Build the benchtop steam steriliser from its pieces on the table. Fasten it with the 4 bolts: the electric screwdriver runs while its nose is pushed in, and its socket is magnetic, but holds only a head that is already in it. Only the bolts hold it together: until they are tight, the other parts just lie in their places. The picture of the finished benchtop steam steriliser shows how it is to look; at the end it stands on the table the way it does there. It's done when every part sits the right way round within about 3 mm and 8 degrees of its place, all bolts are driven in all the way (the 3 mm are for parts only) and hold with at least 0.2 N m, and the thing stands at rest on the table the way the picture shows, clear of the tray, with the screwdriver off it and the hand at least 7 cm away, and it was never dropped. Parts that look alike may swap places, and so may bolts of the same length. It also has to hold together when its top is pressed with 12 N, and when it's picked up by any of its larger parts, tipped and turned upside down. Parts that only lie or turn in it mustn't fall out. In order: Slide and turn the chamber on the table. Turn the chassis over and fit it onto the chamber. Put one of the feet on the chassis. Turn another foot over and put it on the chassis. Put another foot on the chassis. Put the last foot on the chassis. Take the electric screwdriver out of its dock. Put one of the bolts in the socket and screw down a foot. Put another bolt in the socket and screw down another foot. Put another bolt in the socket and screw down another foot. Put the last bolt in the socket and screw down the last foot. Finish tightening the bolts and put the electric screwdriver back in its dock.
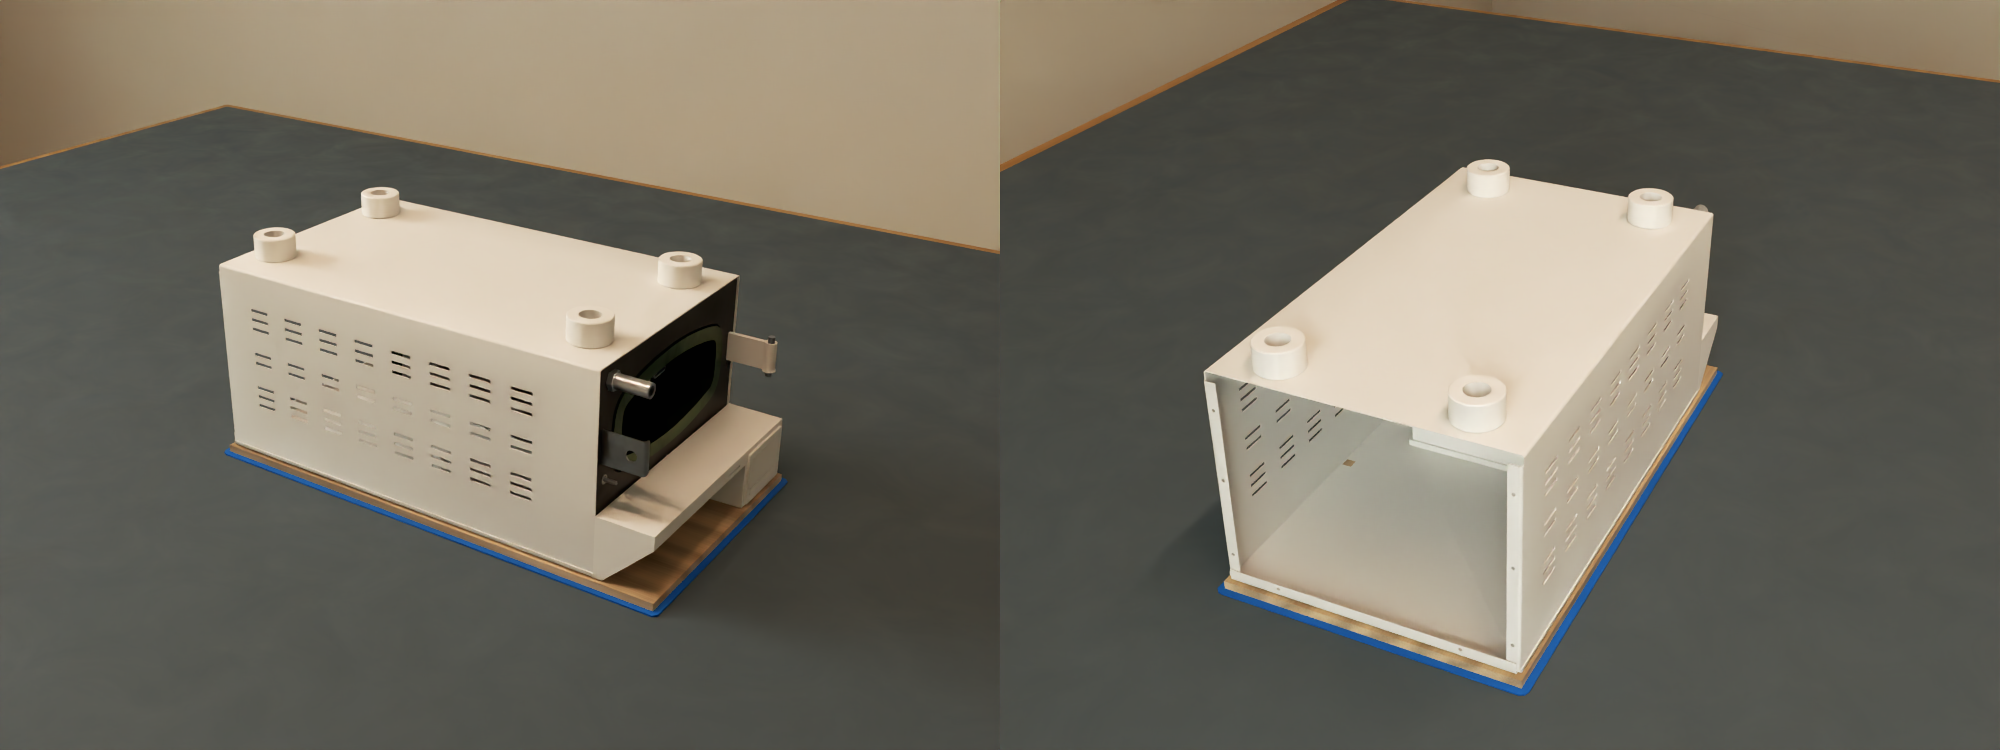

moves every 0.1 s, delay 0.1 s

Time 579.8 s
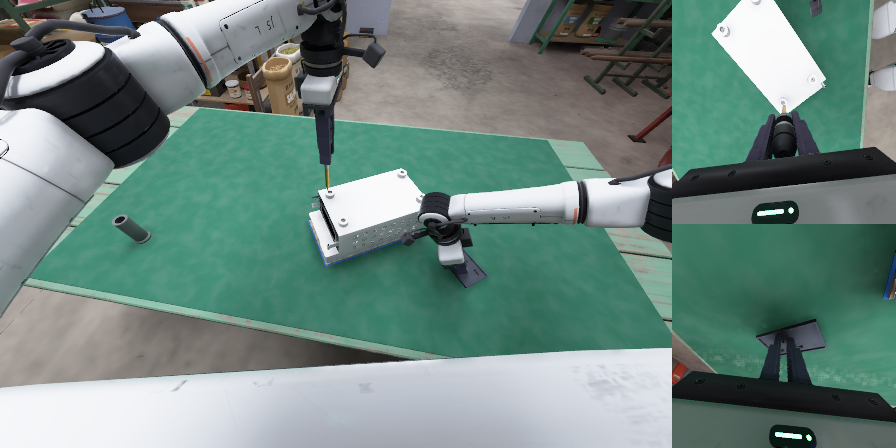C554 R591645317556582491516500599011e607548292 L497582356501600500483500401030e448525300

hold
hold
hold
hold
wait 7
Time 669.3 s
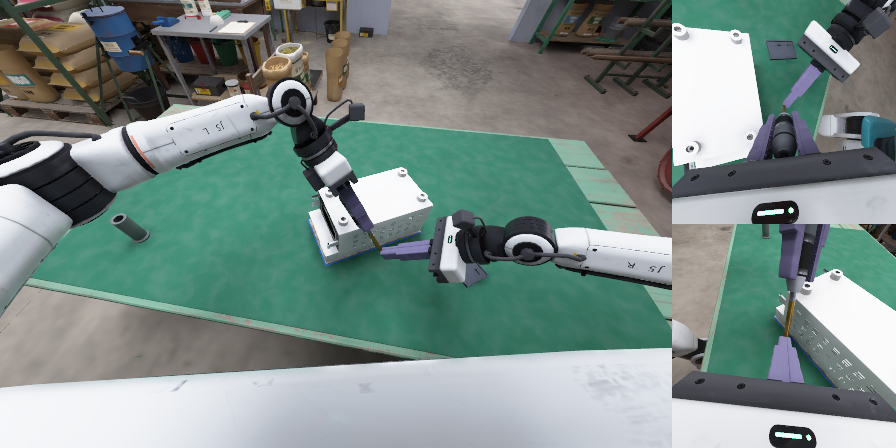C554 R531620315432568527538501593000e634543259 L518597321550584480529462412030e420546296

hold
hold
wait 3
R500500500500500500520
L499498500
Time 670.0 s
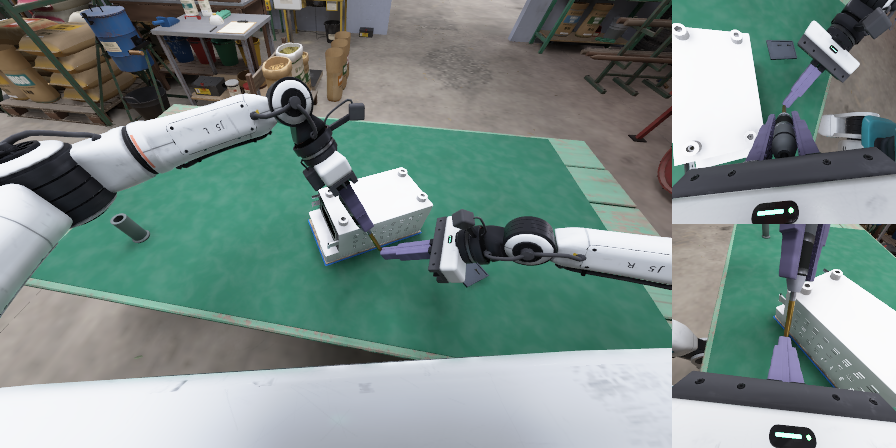C554 R531620315432568527537501593000e634543259 L518597321550584480529462412030e420546296

L498496500
L497494501
L496493502
L496492502
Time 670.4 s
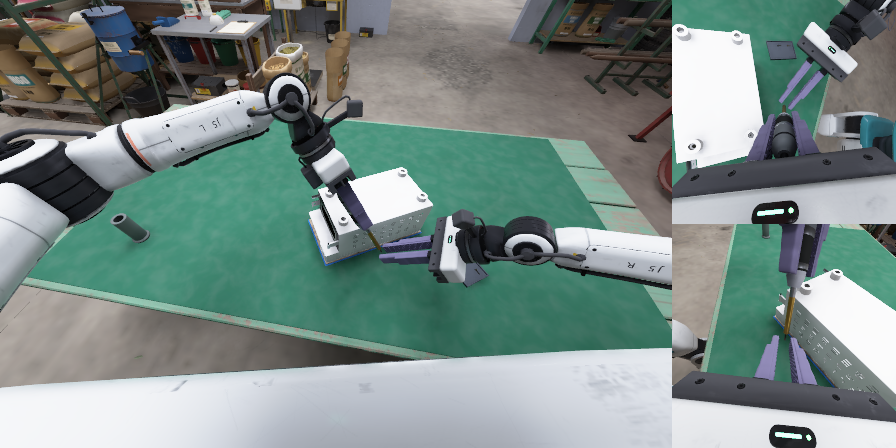C554 R531620315432568527537501593020e634543259 L517595321550584480529462412030e419545296

L497493502
L498495502
L499498501
hold
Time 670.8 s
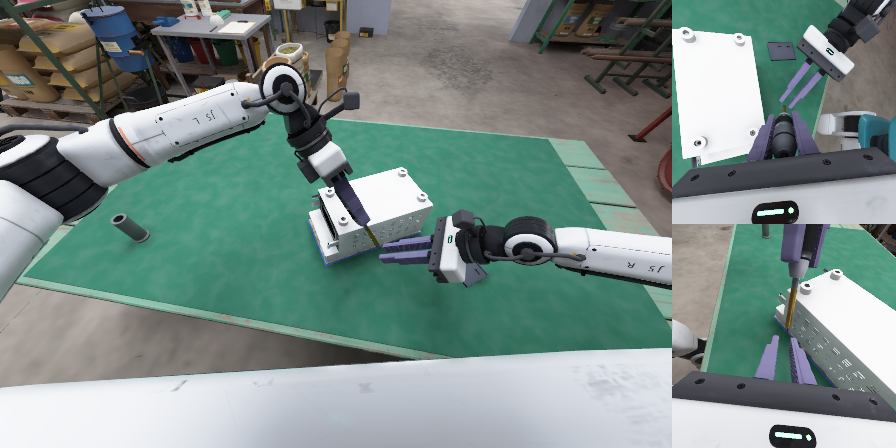C554 R531620315432568527537501593020e634543259 L516593322550584480529462412030e419544296

hold
hold
hold
hold
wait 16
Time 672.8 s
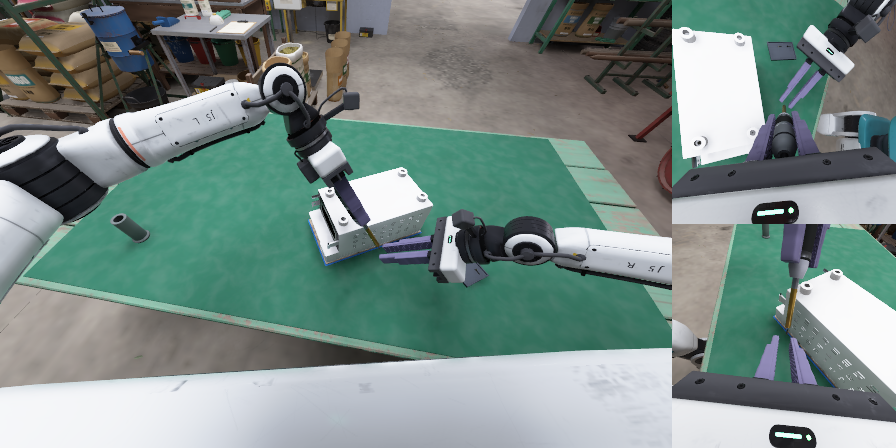C554 R531620315432568527537501593020e634543259 L516593322550584480529462412030e419544296

hold
hold
hold
hold
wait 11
